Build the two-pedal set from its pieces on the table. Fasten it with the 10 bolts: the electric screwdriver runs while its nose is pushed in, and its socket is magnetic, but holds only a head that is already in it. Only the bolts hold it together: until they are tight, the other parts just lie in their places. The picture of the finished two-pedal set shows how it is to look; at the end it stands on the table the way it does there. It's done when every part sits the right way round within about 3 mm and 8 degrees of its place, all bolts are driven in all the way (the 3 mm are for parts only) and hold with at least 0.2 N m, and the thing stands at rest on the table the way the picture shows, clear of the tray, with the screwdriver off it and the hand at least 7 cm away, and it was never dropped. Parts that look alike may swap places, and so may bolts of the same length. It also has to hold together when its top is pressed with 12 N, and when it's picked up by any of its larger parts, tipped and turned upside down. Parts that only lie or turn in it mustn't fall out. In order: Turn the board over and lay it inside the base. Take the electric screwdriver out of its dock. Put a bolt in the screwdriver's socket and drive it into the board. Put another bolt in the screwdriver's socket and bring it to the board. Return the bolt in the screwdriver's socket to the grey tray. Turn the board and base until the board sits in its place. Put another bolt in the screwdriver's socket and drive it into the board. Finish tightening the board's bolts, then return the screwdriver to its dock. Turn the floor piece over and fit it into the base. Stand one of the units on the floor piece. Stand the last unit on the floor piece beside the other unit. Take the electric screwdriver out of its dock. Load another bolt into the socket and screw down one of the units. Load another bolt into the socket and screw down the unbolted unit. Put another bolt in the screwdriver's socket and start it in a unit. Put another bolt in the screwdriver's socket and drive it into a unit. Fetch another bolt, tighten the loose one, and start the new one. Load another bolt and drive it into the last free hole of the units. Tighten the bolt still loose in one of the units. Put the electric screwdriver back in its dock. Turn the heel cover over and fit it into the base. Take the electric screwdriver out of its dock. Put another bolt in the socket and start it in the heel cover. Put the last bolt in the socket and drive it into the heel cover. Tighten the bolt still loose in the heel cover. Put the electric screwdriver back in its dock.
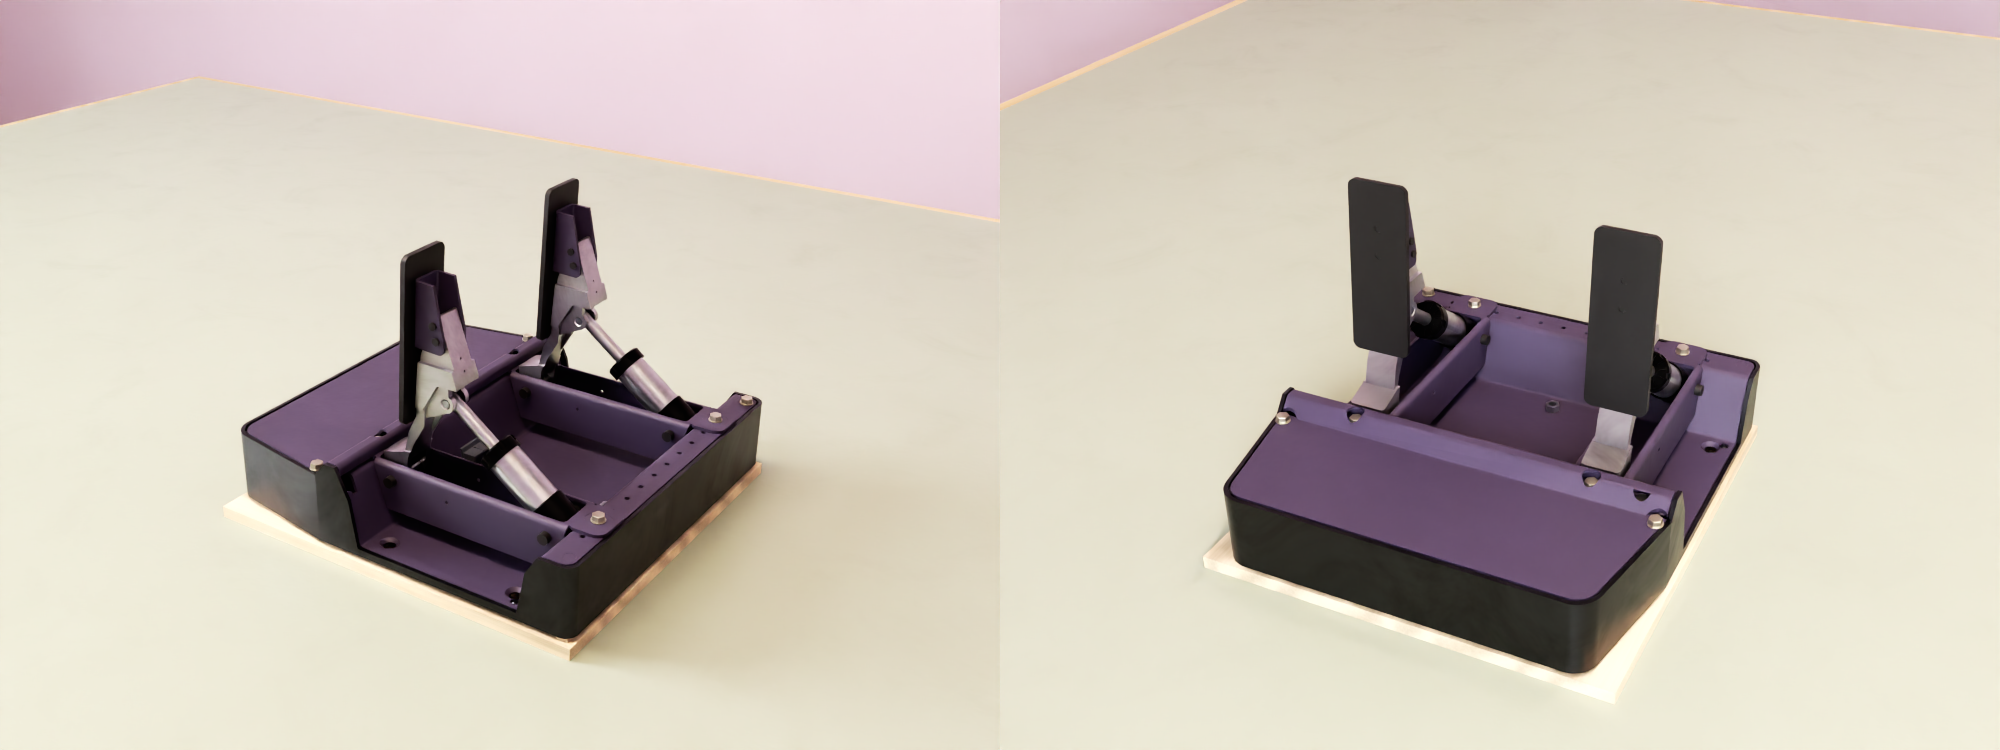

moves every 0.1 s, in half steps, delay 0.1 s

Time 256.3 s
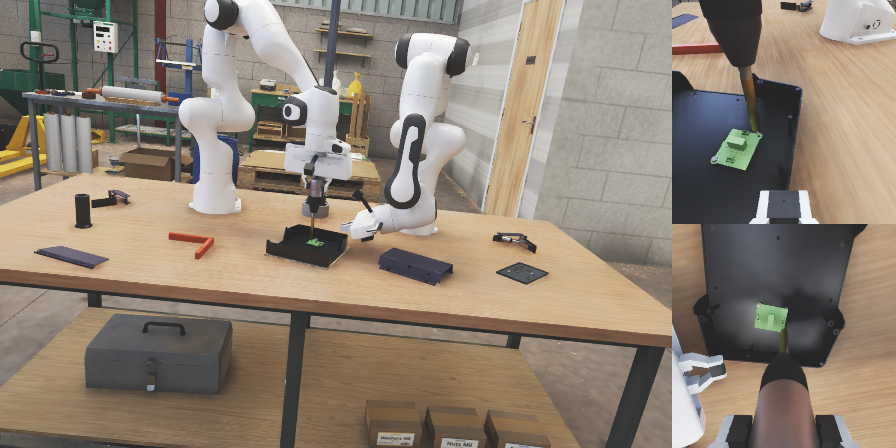C517 R489590613500600500403500523037e414471672 L511619617408535516517500599000e564484636

R502502499
R500500500
R500498500
R500498500
R500496500
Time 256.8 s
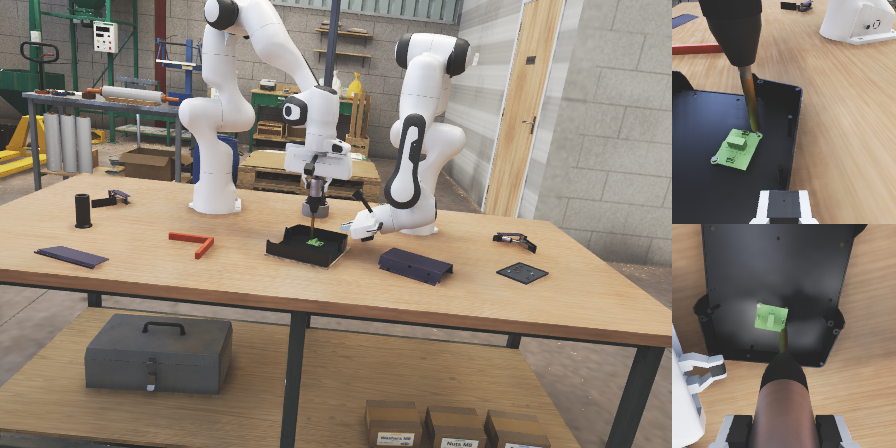C517 R489589613500600500403500523037e414471672 L511619617408535516517500599000e564484636

hold
R502498499
R502500499
R500500500
